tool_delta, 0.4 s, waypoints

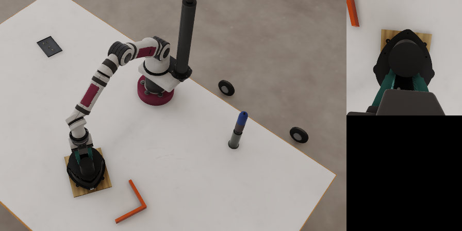R -244 1551 823, 4 100 -8, -94 1 -33, 33. Camera 1655, 5 83 56, 100 -6 0

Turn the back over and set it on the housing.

R500500503499499500469
